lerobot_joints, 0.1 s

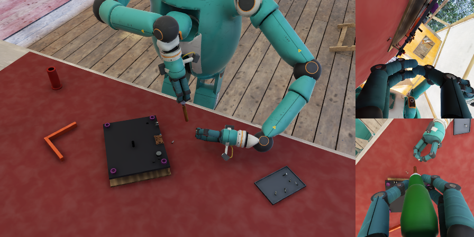R joints 102 12 -63 68 90 -90 27, 444 159 250, -3 18 -98, 66 74 11, 17, tips 0 -17 145, 12 21 146, -12 14 146. L joints 28 62 -48 80 -6 60 -90, 434 218 92, 26 -97 -1, 56 14 81, 0, tips 0 4 129, 12 -3 130, -12 -3 130. Torso joints 476. Base. Camera 1147 494 918, -64 -31 -70, -44 90 1
{"right_j1.pos": 101.6, "right_j2.pos": 12.1, "right_j3.pos": -62.6, "right_j4.pos": 67.9, "right_j5.pos": 89.9, "right_j6.pos": -89.9, "right_j7.pos": 27.3, "right_grip.pos": 14, "right_thumb_x.pos": 0.0, "right_thumb_y.pos": -17.2, "right_thumb_z.pos": 145.0, "right_index_x.pos": 11.5, "right_index_y.pos": 20.6, "right_index_z.pos": 145.8, "right_middle_x.pos": -11.5, "right_middle_y.pos": 13.6, "right_middle_z.pos": 146.3, "left_j1.pos": 28.1, "left_j2.pos": 61.9, "left_j3.pos": -47.6, "left_j4.pos": 79.6, "left_j5.pos": -5.7, "left_j6.pos": 59.7, "left_j7.pos": -89.8, "left_grip.pos": 0, "left_thumb_x.pos": 0.0, "left_thumb_y.pos": 4.1, "left_thumb_z.pos": 128.5, "left_index_x.pos": 11.5, "left_index_y.pos": -2.8, "left_index_z.pos": 130.0, "left_middle_x.pos": -11.5, "left_middle_y.pos": -2.9, "left_middle_z.pos": 130.0, "t1.pos": 475.8, "forward.pos": 0.0, "left.pos": 0.0, "turn_left.pos": 0.0}

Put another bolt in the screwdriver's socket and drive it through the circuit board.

{"right_j1.pos": 102.5, "right_j2.pos": 8.8, "right_j3.pos": -64.1, "right_j4.pos": 63.5, "right_j5.pos": 90.1, "right_j6.pos": -87.2, "right_j7.pos": 26.2, "right_grip.pos": 2, "right_thumb_x.pos": 0.0, "right_thumb_y.pos": 3.8, "right_thumb_z.pos": 135.0, "right_index_x.pos": 11.5, "right_index_y.pos": -2.2, "right_index_z.pos": 136.0, "right_middle_x.pos": -11.5, "right_middle_y.pos": 1.8, "right_middle_z.pos": 141.5, "left_j1.pos": 28.9, "left_j2.pos": 62.3, "left_j3.pos": -49.3, "left_j4.pos": 79.6, "left_j5.pos": -3.6, "left_j6.pos": 60.1, "left_j7.pos": -90.3, "left_grip.pos": 0, "left_thumb_x.pos": 0.0, "left_thumb_y.pos": 1.1, "left_thumb_z.pos": 126.6, "left_index_x.pos": 11.5, "left_index_y.pos": 0.4, "left_index_z.pos": 128.6, "left_middle_x.pos": -11.5, "left_middle_y.pos": 0.3, "left_middle_z.pos": 128.0, "t1.pos": 475.3, "forward.pos": 0.0, "left.pos": 0.1, "turn_left.pos": 0.0}
